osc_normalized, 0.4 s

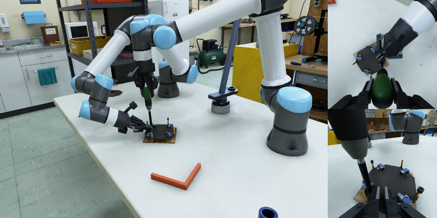R 460 -11 804, -85 28 -45, 33 94 -4, 7. L 435 -27 963, -6 -3 -100, 37 -93 0, 36. Camera 917 860 1295, -50 -78 -38, -83 55 -5

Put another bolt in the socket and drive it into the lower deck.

[0.000, 0.000, 0.000, 0.000, 0.000, 0.000, 0.80, -0.003, -0.001, 0.041, 0.000, 0.000, 0.000, 0.38]
